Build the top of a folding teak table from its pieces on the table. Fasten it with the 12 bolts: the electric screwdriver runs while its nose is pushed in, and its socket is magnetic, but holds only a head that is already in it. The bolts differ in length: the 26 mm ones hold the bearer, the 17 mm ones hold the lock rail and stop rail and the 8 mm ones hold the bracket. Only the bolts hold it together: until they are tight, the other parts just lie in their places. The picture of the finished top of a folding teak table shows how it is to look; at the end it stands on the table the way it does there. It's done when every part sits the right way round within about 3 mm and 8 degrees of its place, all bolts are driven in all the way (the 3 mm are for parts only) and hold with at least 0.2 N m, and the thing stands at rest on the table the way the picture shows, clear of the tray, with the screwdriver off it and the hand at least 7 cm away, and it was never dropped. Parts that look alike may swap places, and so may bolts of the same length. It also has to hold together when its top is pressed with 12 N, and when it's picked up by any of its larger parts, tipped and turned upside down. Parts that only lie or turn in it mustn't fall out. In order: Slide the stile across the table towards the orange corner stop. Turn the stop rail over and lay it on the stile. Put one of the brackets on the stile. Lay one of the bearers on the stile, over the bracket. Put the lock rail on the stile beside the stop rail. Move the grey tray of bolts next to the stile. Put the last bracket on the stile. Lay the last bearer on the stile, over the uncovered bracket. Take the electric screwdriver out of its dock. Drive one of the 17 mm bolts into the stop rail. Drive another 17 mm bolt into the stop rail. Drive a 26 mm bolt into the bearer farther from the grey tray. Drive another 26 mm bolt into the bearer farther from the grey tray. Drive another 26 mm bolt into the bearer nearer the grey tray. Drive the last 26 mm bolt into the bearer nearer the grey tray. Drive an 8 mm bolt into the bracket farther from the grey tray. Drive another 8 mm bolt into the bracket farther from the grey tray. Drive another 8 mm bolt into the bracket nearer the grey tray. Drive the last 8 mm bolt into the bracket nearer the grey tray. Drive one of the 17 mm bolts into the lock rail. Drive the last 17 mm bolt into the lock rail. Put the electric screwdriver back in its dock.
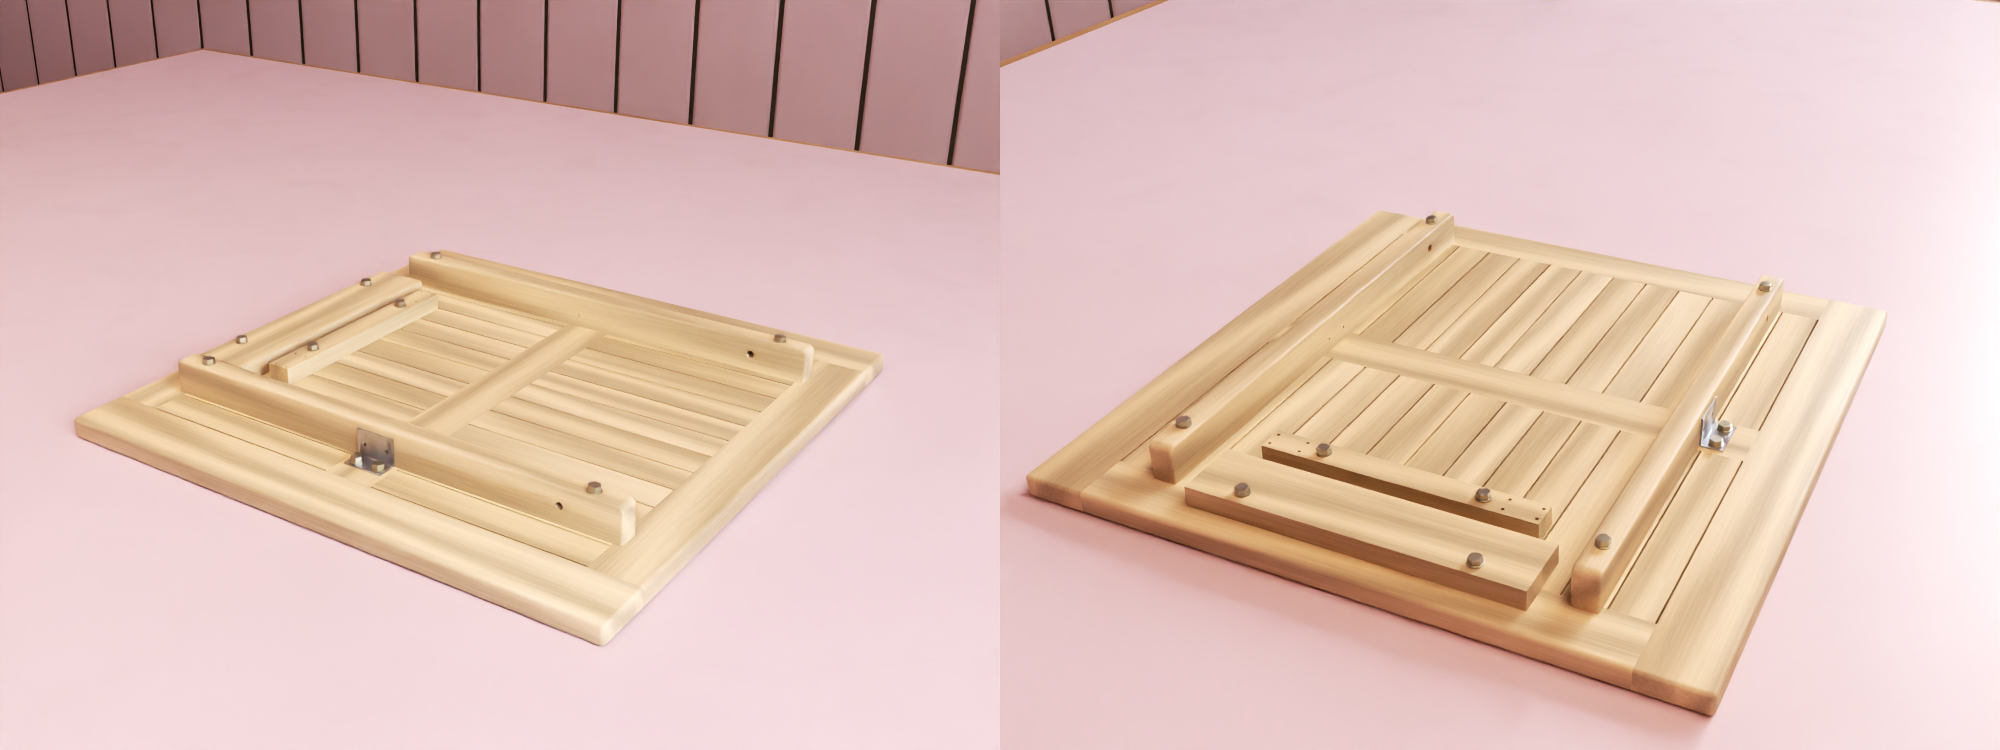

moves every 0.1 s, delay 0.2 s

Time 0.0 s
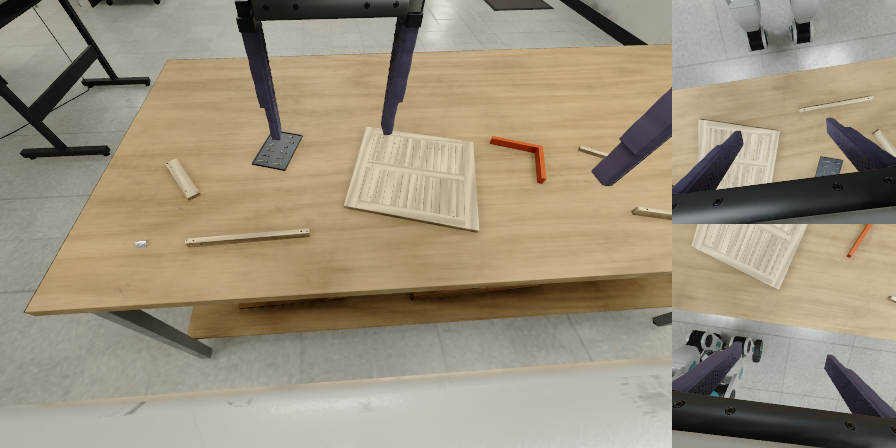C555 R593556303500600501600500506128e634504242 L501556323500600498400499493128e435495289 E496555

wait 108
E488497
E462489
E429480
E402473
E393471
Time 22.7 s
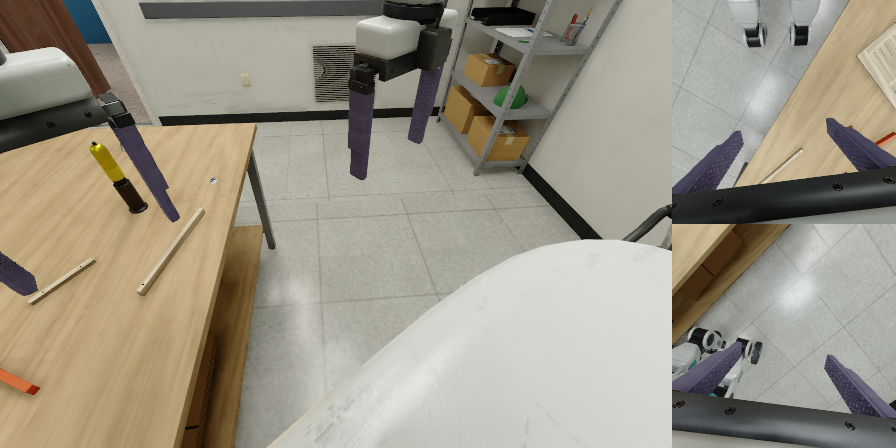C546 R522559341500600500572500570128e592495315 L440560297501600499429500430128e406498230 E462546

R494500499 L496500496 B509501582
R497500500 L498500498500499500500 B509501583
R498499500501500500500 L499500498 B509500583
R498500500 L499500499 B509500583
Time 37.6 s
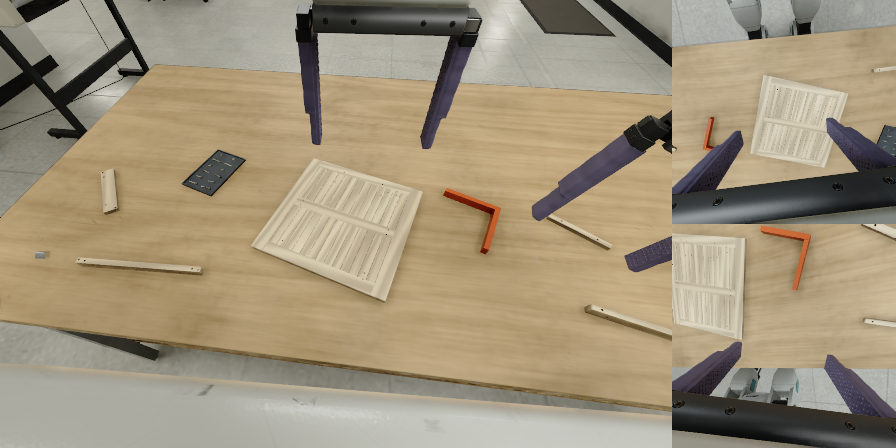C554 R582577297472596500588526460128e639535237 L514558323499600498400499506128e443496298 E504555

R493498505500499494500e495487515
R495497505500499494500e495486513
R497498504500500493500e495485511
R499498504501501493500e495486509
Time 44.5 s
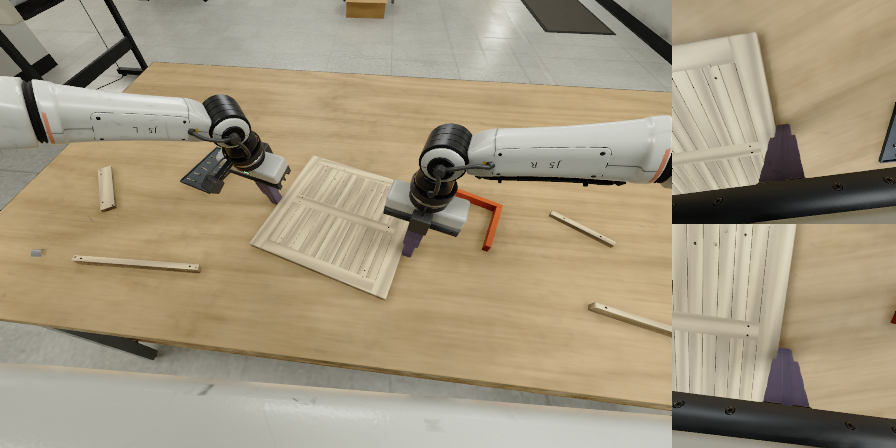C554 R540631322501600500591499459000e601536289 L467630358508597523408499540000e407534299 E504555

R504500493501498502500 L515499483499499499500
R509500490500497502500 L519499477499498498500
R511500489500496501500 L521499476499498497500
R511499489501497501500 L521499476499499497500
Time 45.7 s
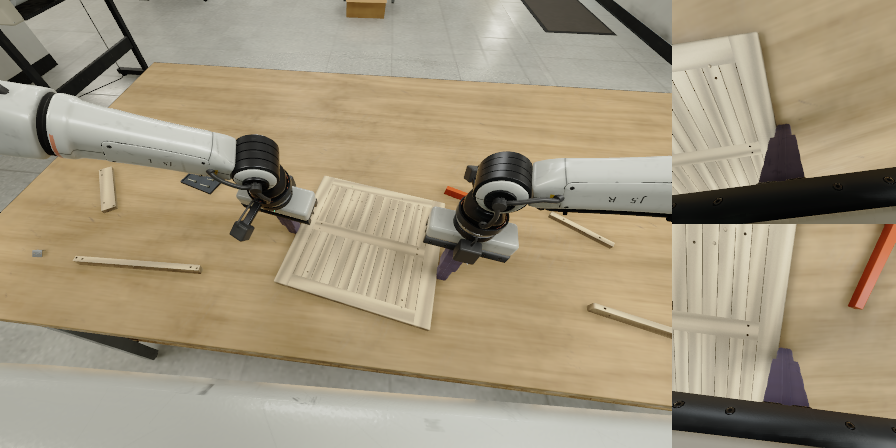C555 R557633308502600500595498469000e616536277 L480632336505597525404497529000e411533301 E504555

R507498489500497502500 L518500478498499497500
R502498494 L514500484
R499498497 L510500490
R498497498500499502500 L506500495499501498500
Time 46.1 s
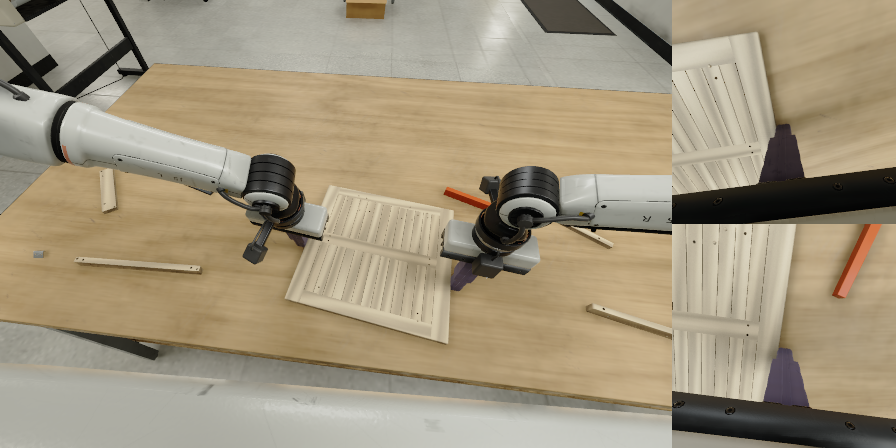C555 R562633303502600500596499473000e622535271 L484632329504597525403497525000e414533302 E504555

R500497499 L502499498
R504496499 L497497499
R508492498501500501540 L492493501499500499540
R508484497500500500540 L491484501499500499540
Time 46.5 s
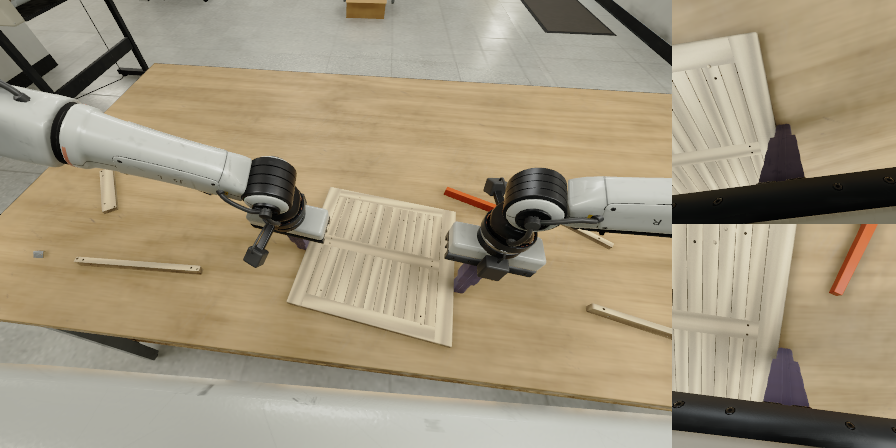C555 R563632303500600500596500474000e623535270 L485632328505597524403498526000e414534302 E504555

R506475497500500500540 L494475500500500499540
R504472498500500500540 L496471499500500500540
R503474500500500500530 L497473500500500501532
R501483500 L499482501
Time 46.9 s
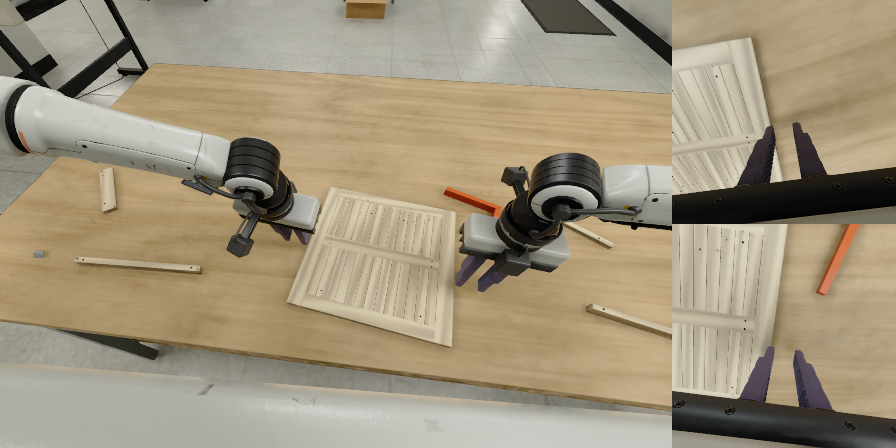C555 R566624302500600501596500474041e627532265 L482623328506597524403500526039e409530300 E504555

R500492500 L500492502
L500498501
hold
L500500500
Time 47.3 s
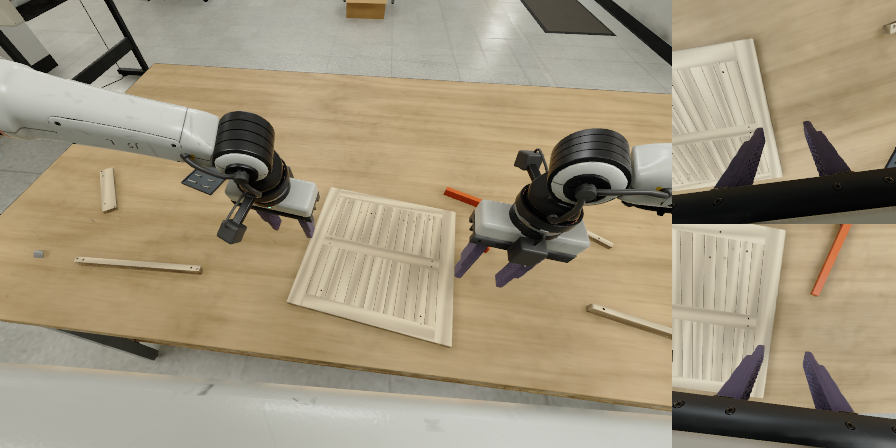C554 R567617302500600501596500474060e628529263 L481617328505597524403499526060e407525299 E504555

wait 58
L498500500500500500540
L489500504501498500500
L478501508502496500500
L466501513502494501500
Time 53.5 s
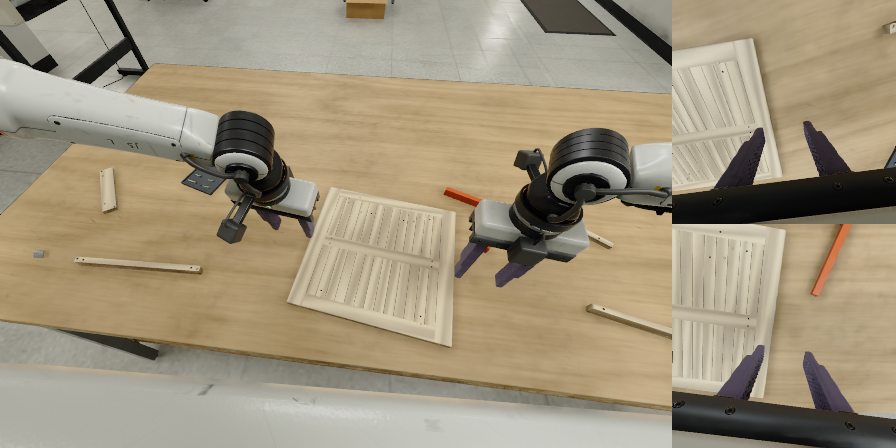C554 R567618302500600501596500474060e628529263 L481617328505597524403499526060e407525299 E504555

L457501518503493502500
L452500520504492502500
L451500518505491502500e474498479
Re499498500 L451501518505491502500
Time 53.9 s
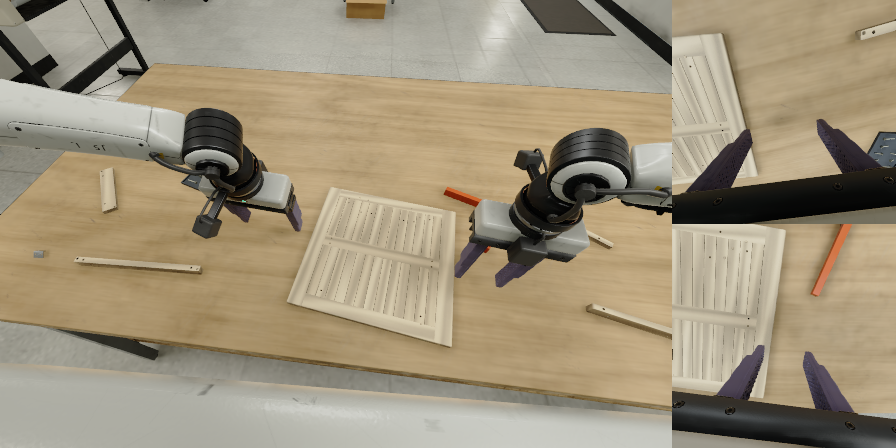C554 R567618302500600501596500474060e628529263 L467617334502596528402497518100e398526293 E504555

L451502519504492502500
L450501521505492502500e479502480
Re500499501 L450500520505491501500
L449500518505491501500
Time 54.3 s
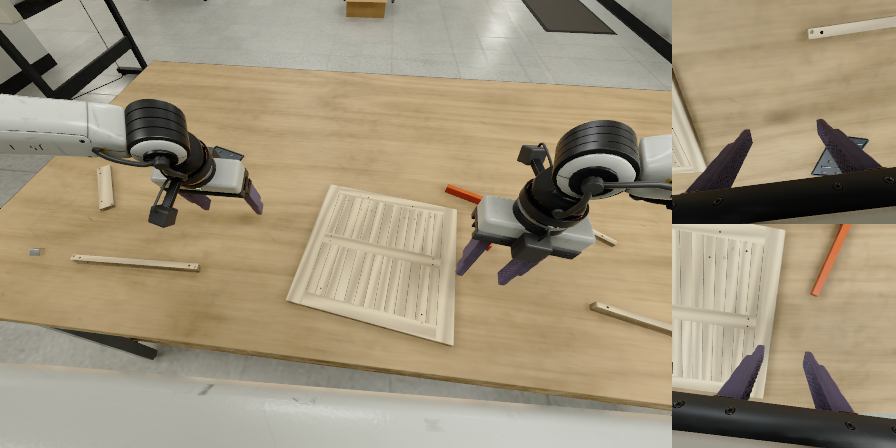C555 R567615302500600501596500474060e628526263 L448615341497594533400494506100e387524284 E504555

L449500518505492502500
R500499500 L450499518506492501500
L450501518506492501500
L450502518505492501500e492502487
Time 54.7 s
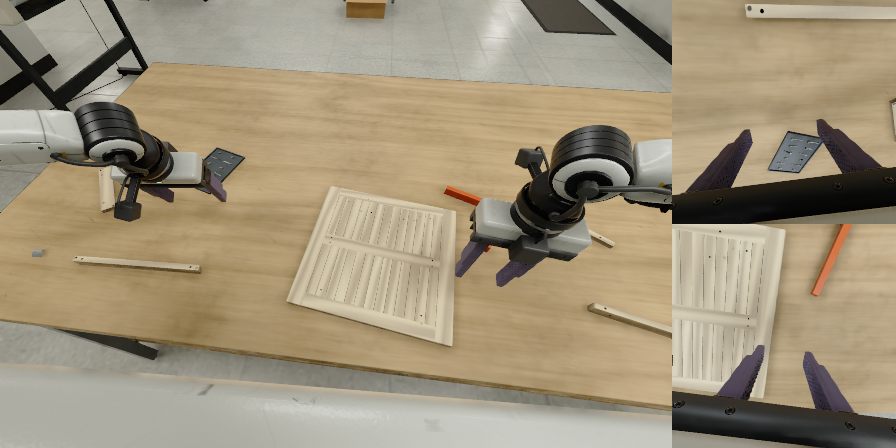C555 R567617302500600501596500474060e628528263 L424616350490591540401493492100e379527274 E504555

L451501518505492501500
L452500518506491501500
L451502518506492501500
L451501519506492500500
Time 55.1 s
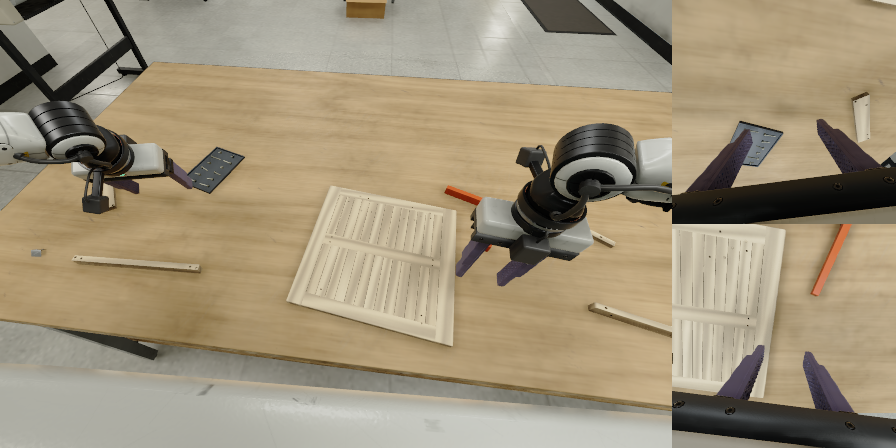C555 R567616302500600501596500474060e628527263 L402616358484588545402493479100e375528268 E504555

L452500519507492500500
L452499519507492500500
L452501518506493500500e502501503
L455501517506493500500
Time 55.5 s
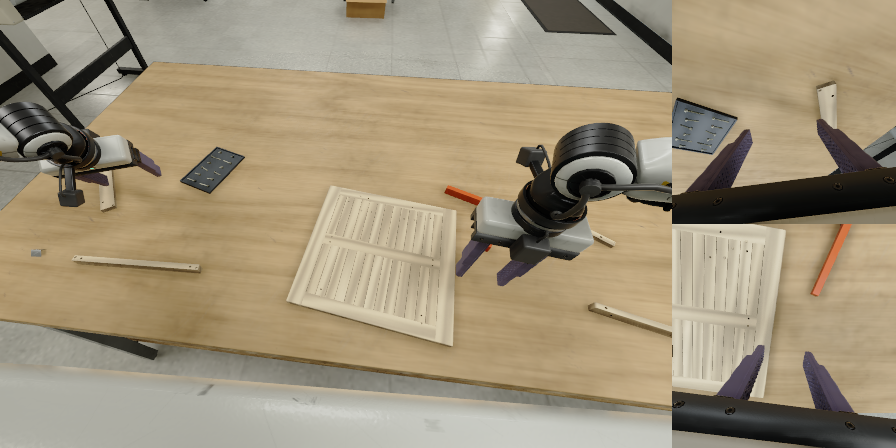C555 R567616302500600501596500474060e628527263 L381617366478583551406495467100e373531265 E504555

L459500515506494501500
L472499510504496501500
L485499506502498500500
L495499503501499500500
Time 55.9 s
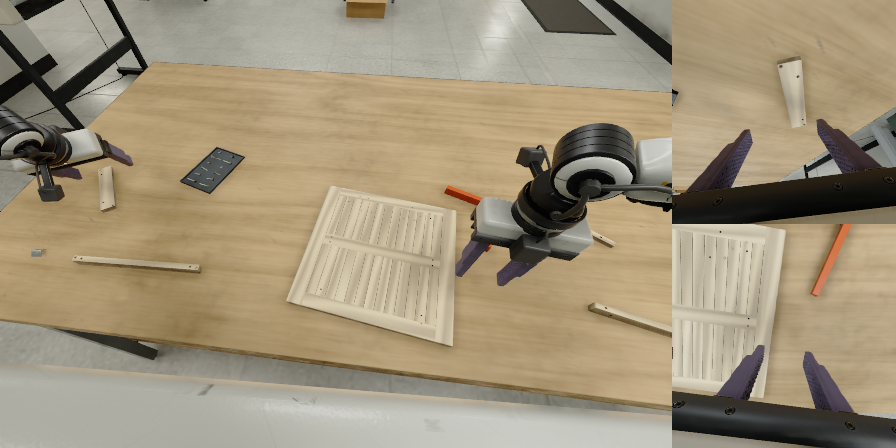C555 R567616302500600501596500474060e628527263 L360617373472579555410499457100e374532267 E504555

hold
hold
hold
hold
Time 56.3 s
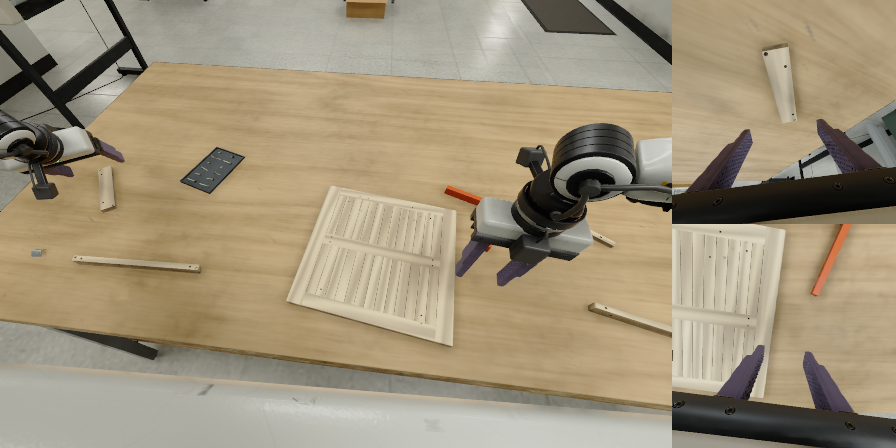C554 R567616302500600501596500474060e628527263 L357617375471578556411499455100e375533268 E504555

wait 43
L500500499500500500460
L500503493492499496460
L501505485483498491460
L504506484480498489500
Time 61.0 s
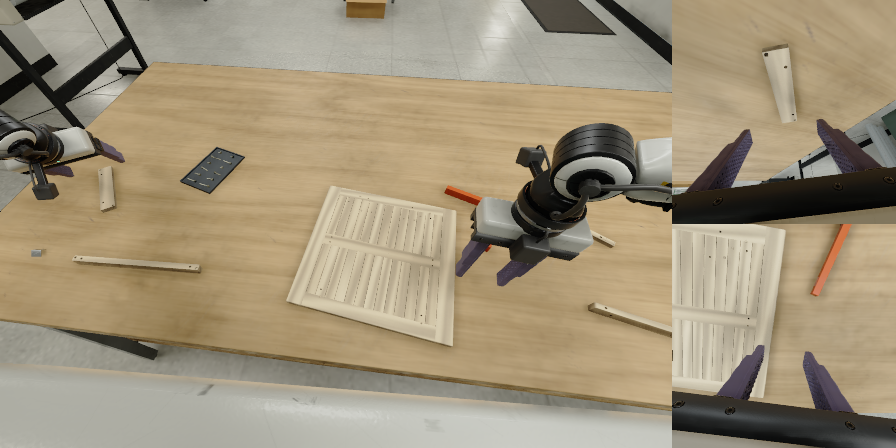C554 R567616302500600501596500474060e628527263 L357617374471579555411499455100e374533268 E504555

L504508485481499490460
L503512492487500494500
L500515499
L499511501
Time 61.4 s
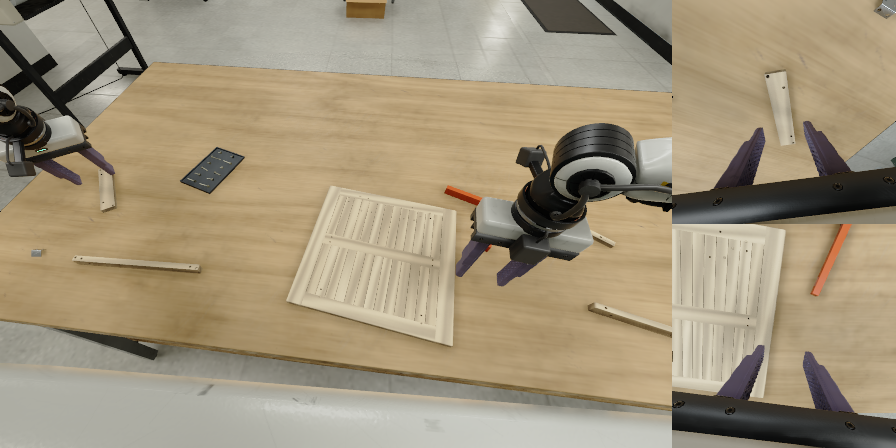C554 R567616302500600501596500474060e628527263 L358620368483594531412500453060e379532275 E504555

L499504501
hold
hold
hold
hold
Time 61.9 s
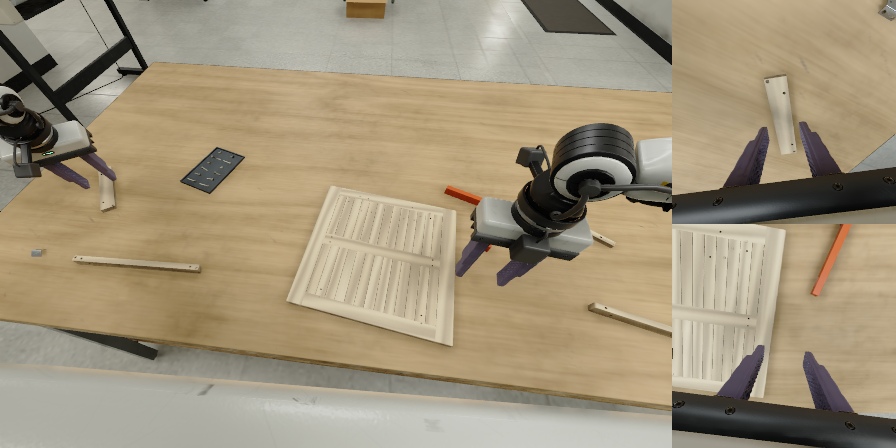C555 R567616302500600501596500474060e628527263 L358624368484594529412499453047e381535278 E504555

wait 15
L499505502
L498511504
L498514506
L498513506
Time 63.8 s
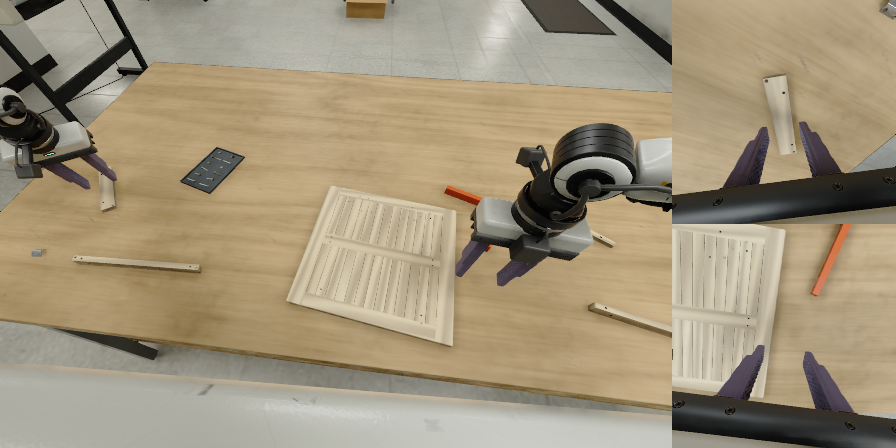C554 R567616302500600501596500474060e628527263 L357625369484594529412499453047e382535279 E504555

L498509503
L499503501
hold
L501500500500500499460
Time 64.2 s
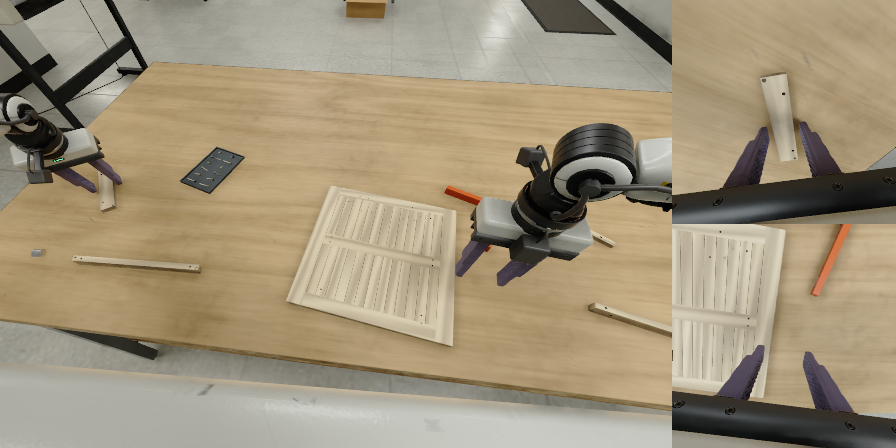C555 R567616302500600501596500474060e628527263 L356630371484594529412499453047e385539282 E504555

L500500500500500500460
L500500500500500500460
hold
L500500500500500500468
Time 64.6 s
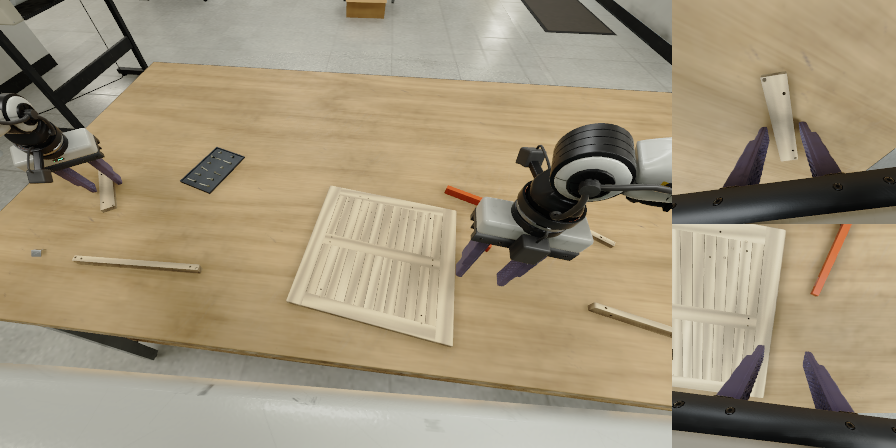C555 R567616302500600501596500474060e628527263 L356630371484594529412499453043e385539282 E504555

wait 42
R499500500500500500489
R495495501501499503500 L499493501
R489490503502498506500 L499483501
R482483504504497510500 L502471500500499499500
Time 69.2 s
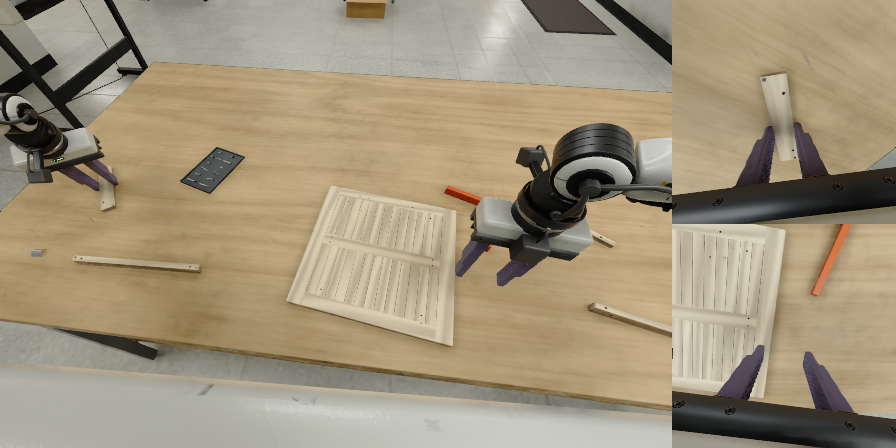C554 R566616302500600501596500474060e628527263 L356630371484594529412499453030e385539282 E504555

R475478505505495513500 L506464497499498497500
R471476505506494515500 L520469491495495491500
R469476506506495515500 L534479483492491485500
R469476506507495515500 L545486479489489481500e501490501
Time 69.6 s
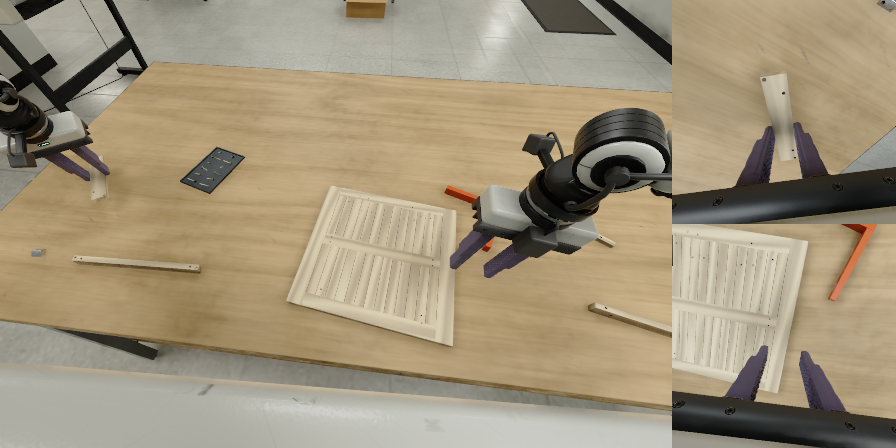C555 R559609303486599506597515479049e630527259 L358619371485595529412501452030e383534280 E504555

R470476506507495515500 L548488477487488479500
R471475506507495515500 L551487476485487479500
R471474506508495515500 L551488475484486480500
R471473506508495515500 L551487476483487481500
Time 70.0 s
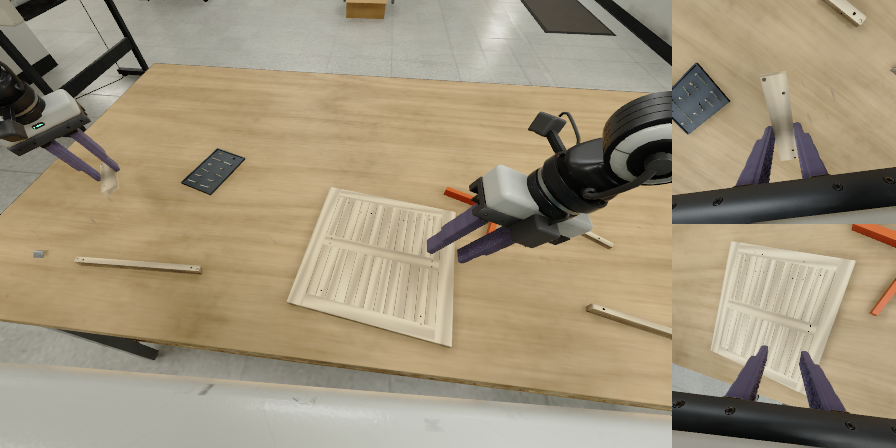C554 R546600306464592513592538489049e632528255 L375612362507599514423514438030e382531279 E504555

R471474505508495515500 L550488477482487481500
R471475505509496515500 L549490478480488482500
R471474505509496514500 L550491478480488483500
R472473505509496514500 L550490477479489485500e509505509
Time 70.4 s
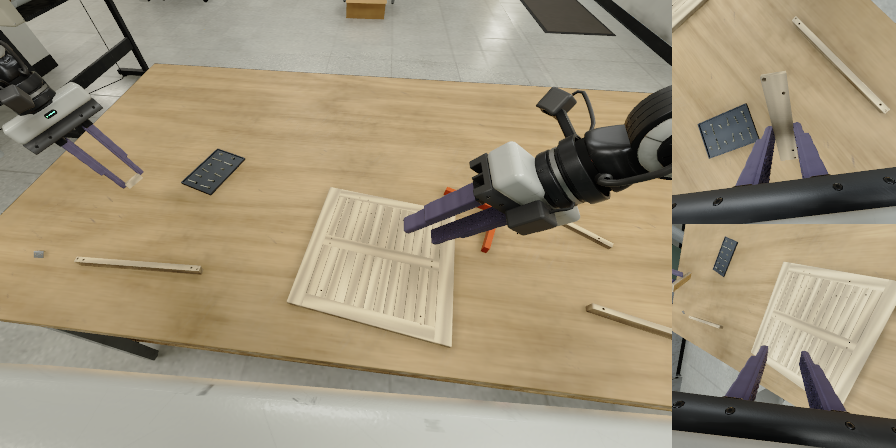C554 R533588308443580520582557502049e633529253 L396607352534594494442516420030e384531281 E504555

R472472505509496514500 L550488477478490485500
R473473505509497515500 L551487478477490486500
R473475505509497514500 L550487478476491487500
R474476505509497513500 L548485477476492488500
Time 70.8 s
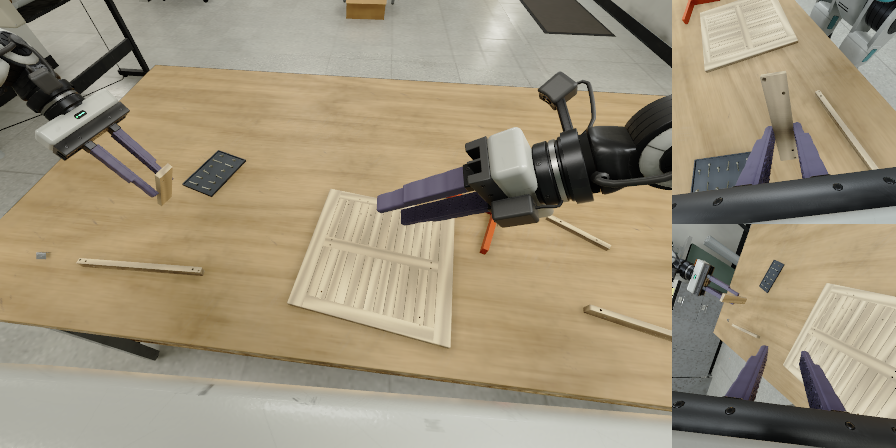C554 R520578310427563526568572515049e633531253 L418604342557578475459501409030e388536285 E504555

R475481505508498511500 L546485476476493488500e504509504
R479491505505499507500 L545485477475494488500
R483500504e492499515 L546485480474496489500
R485505504501500501500 L547484481474497490500
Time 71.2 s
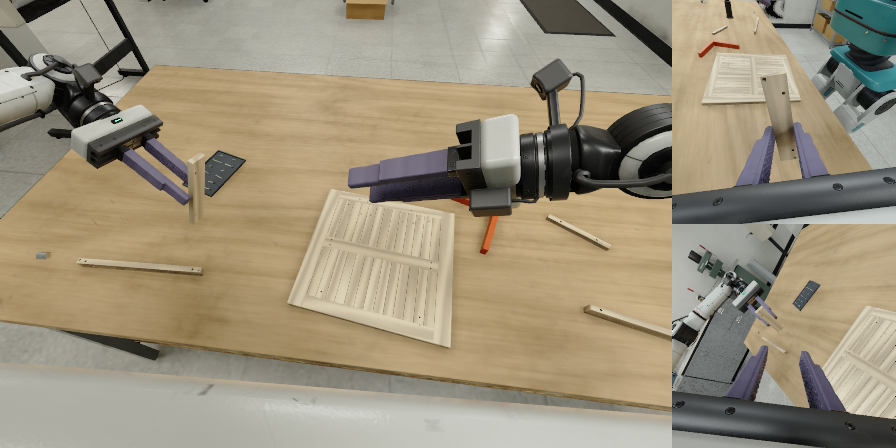C554 R509567312416545530552581527049e632534256 L440597332573554459468474409030e390539287 E504555

R485507504 L545484481474498491500
R487506504e491498514 L545484480474499491500
R489505504 L545484479473501491500e509516506
R494504502e495498507 L545484478473502492500
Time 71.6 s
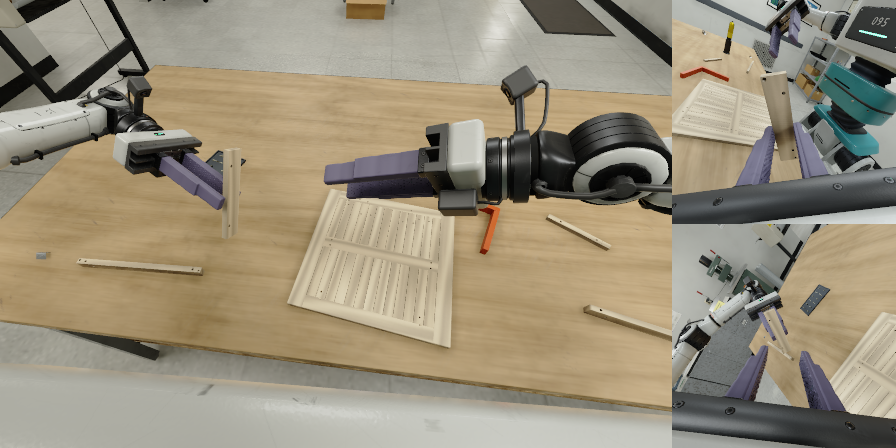C554 R502569314414542530550582529049e628534263 L460590323582523447466445424030e395546290 E504555

R498501502 L545485479474504492500e512520506
Re499496501 L540485482477504493500
L532490485480504495500e511519505
Re500497500 L520492491488503496500
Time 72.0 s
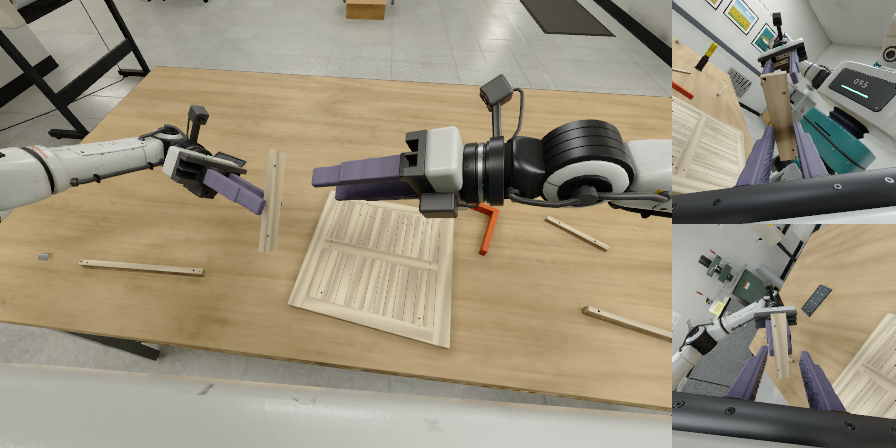C554 R499571315414542530550582529049e626535266 L480583314580490441455424452030e402553293 E504555

L509497496494501498500
hold
L500501500
hold
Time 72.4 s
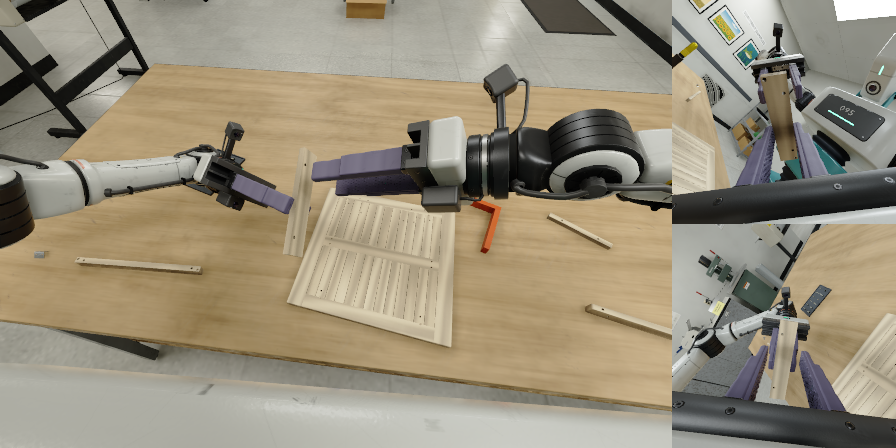C555 R499569315414542530550582529049e626533266 L489578310577473442449419471030e406557294 E504555

hold
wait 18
R497502502
R492505505
R488506506
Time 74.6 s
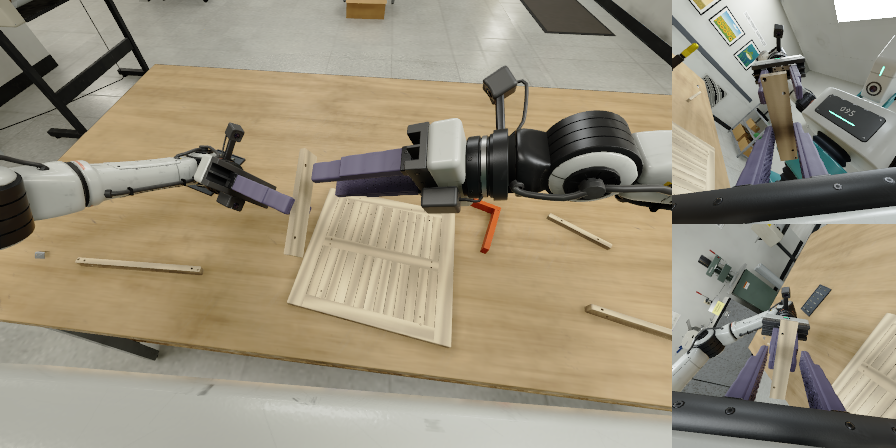C554 R499569315414542530550582529049e626533266 L489579310577473442449419470030e406557294 E504555

R487505507
R487505507
R488506506499500500500
R491505505
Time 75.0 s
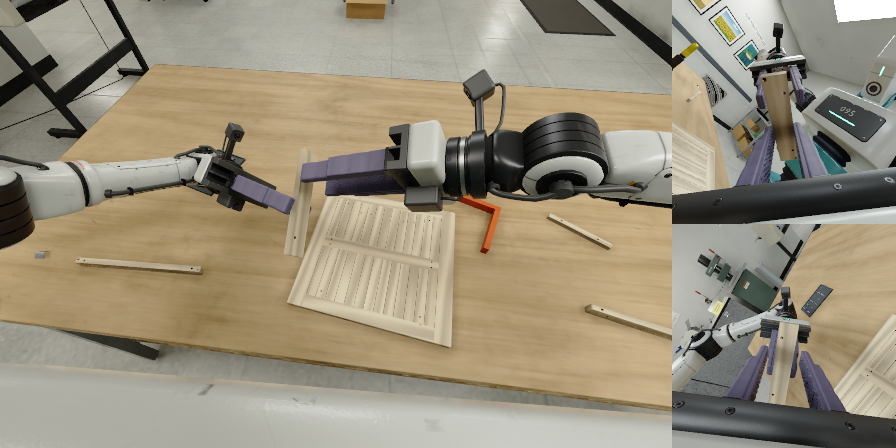C555 R494572318414542530550582529049e622534271 L489579310577473442449419470030e406557294 E504555

hold
hold
hold
R500500500500500500460
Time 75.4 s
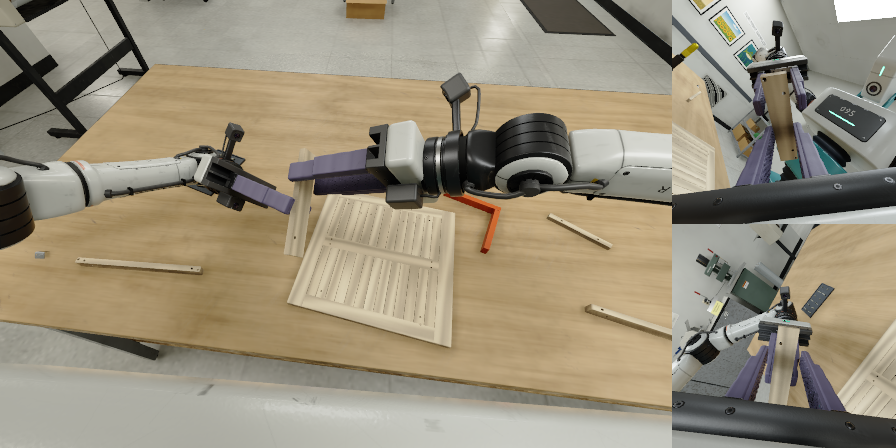C555 R490573320414542529550582528049e619536275 L489579310577473442449419470030e406557294 E504555

R500500500500500500460
R500500500500500500460
hold
R500500500500500500460
hold
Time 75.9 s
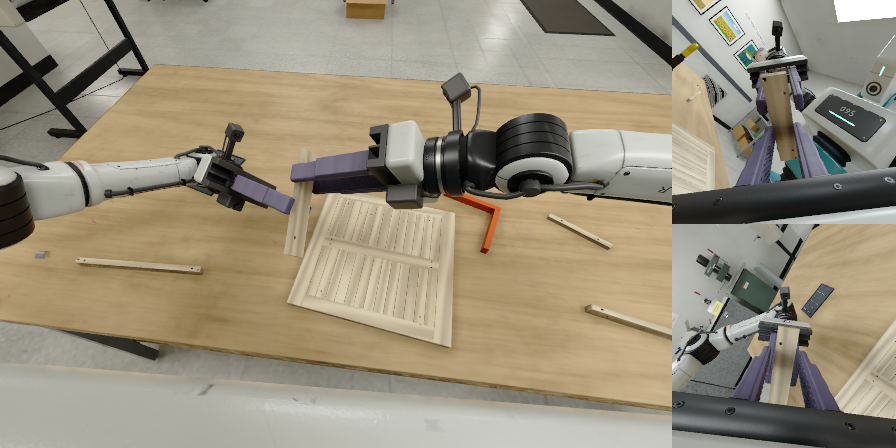C554 R490573320414542530550582528031e619536275 L489579310577473442449419470030e406557294 E504555

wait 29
L500500500500500501514
hold
hold
hold
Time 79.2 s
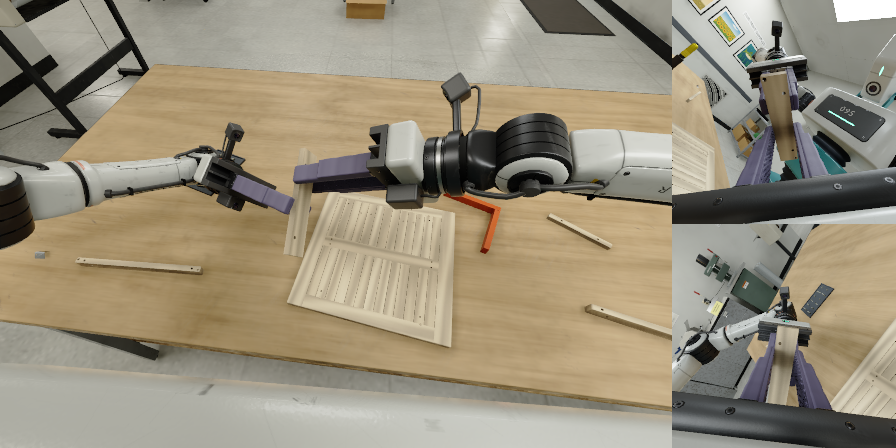C555 R490573320414542530550582528029e619536275 L489579310577473442449419470030e406557294 E504555

hold
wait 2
L499501501
L495502504
L487504511
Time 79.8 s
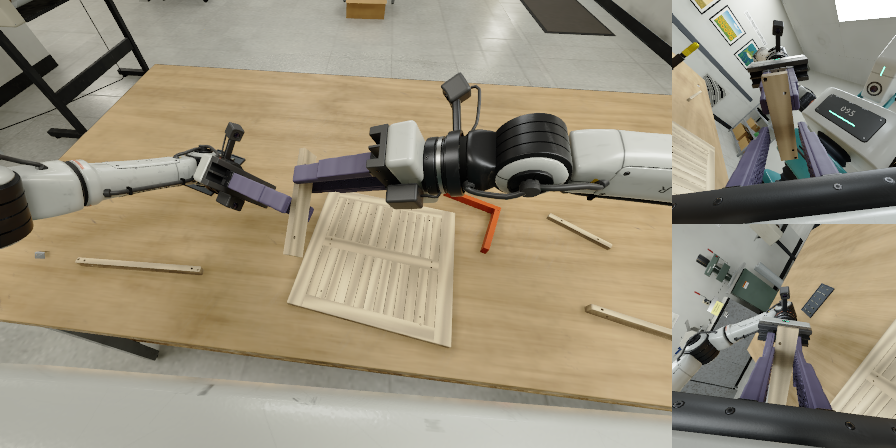C554 R490573320414542530550582528029e619536275 L489579310577474442450419470044e406557294 E504555

R501501500 L478506515500500501517
R502503501498501500500 L469510513501501505500
R504505502495503499500 L462513508501502511500
R510511506488506497500 L456516503502501518500
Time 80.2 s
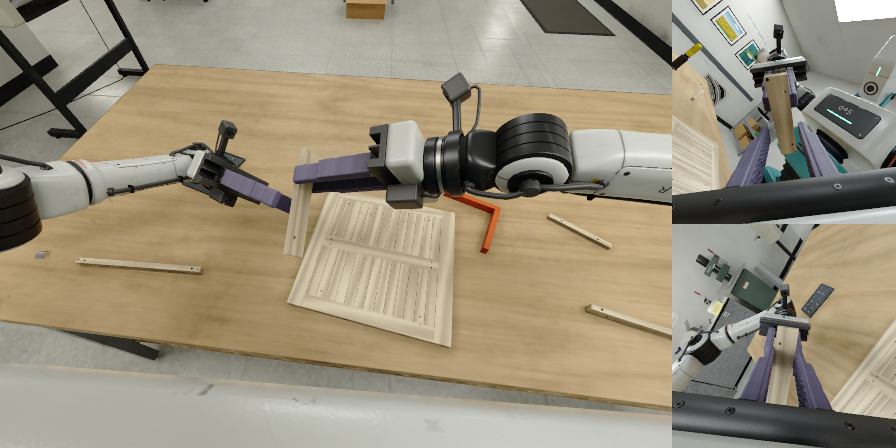C555 R490573320414542530550582528029e619536275 L484580314577474442450419470044e407558294 E504555

R516516511481509495500 L451517498503501522500e475475493
R519518513477512494500 L447515496503501524500
R521518514477513493500e496489504 L445514497503500524500
R522518514477515493500 L446514498503499524500e478477487
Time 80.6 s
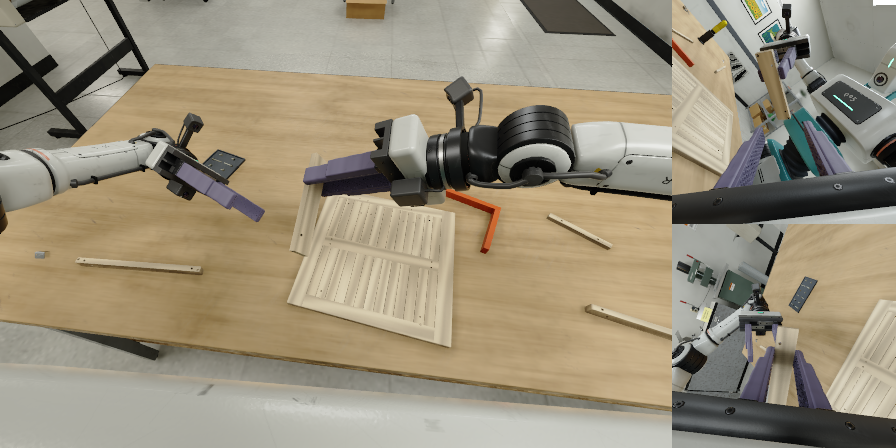C554 R495578323419550529555583509029e619535275 L465587315580495440471410468061e400552293 E504555

R522519513478516493500e493490507 L448515499503498524500
R522520513479517492500 L450516500503497523500e481482486
R523517514480518492500e491488508 L449513501504496523500
R523520513480518492500 L447513499504495523500
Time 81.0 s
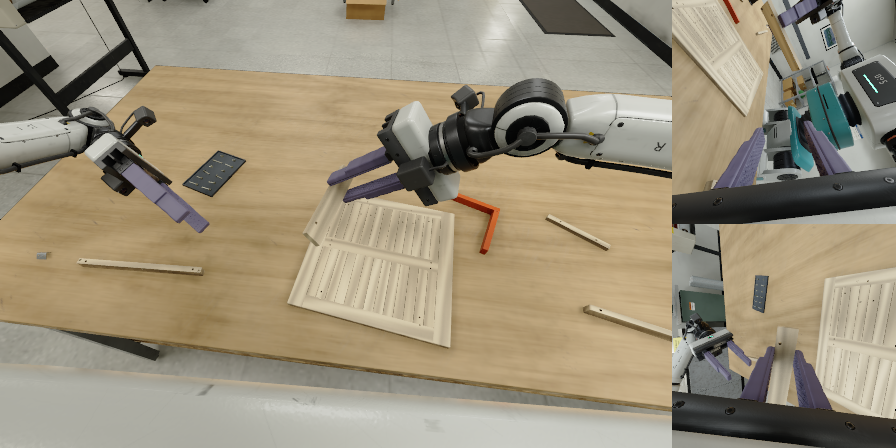C554 R503586328429566525560575473029e617532277 L444594314578522442501406465061e391542287 E504555

R523517513482519491500 L446510500504495523500
R522520512482520491500 L447514500504494523500
R522518514484521491500 L447513502505493522500
R523518515485522490500 L447514502506492522500
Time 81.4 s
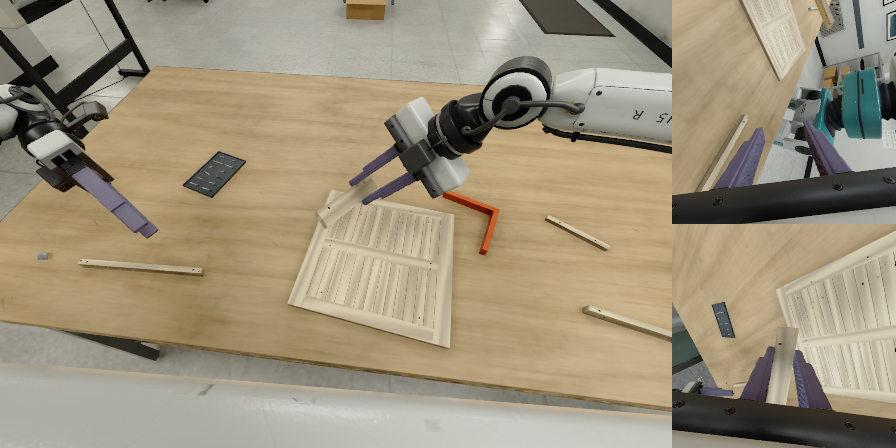C554 R514596335446582519554551433029e612529281 L418601314567554450539416462061e383535280 E504555

R524518515486522490500 L447514502506491521500e485496477
R523518514487522490500e481493511 L446513502506490521500
R523518513488523489500 L445512503507490521500
R523515512490523488500 L444512504508490520500
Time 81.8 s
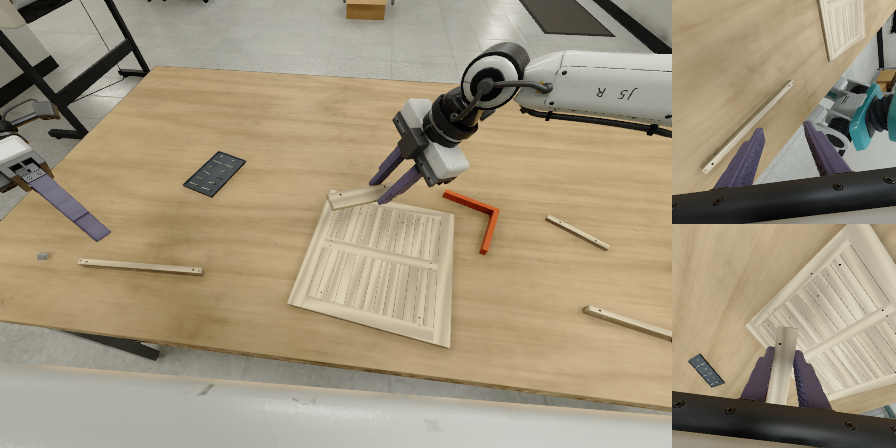C554 R523603341462591514537529411029e606527286 L398606315553575461565434462061e376531271 E504555

R524516512491523488500 L443513504509489519500
R524516512492524488500 L443512503509489519500
R521517510493523488500 L445511502510488519500
R516519508496518490500 L448510503511488518500
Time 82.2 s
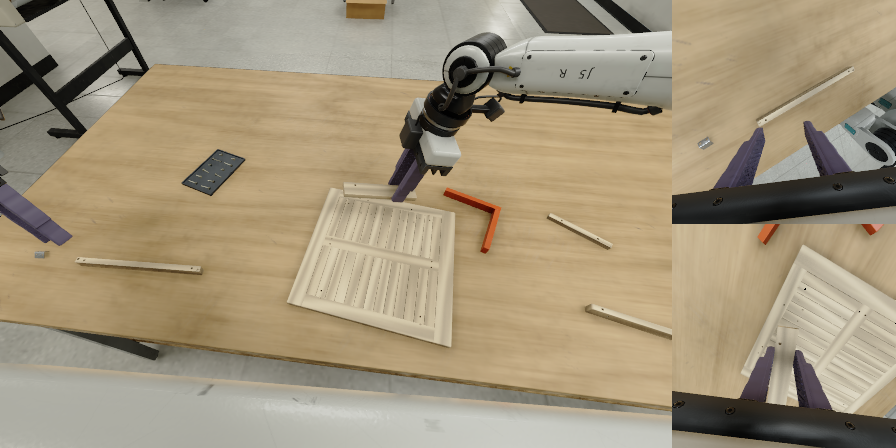C554 R534610347483598506502506400029e597523291 L370611316530593480589465470061e371529261 E504555

R511522505498512493500 L454508503510490515500
R505523503499506497500 L467505503507493511500
R501522501 L481504502504495506500
R500519500 L492502501502498503500
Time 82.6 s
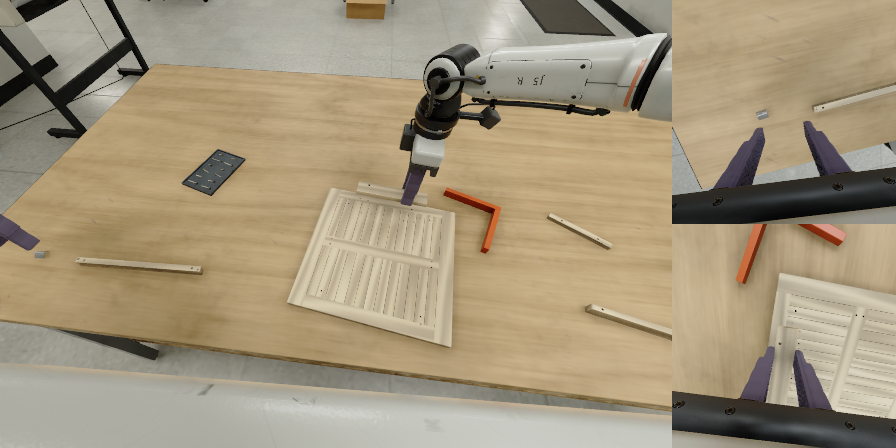C554 R542619351499600501475500403029e588526295 L348615317507600497598493483061e367531251 E504555

R500515500
R500509501
hold
R500500500
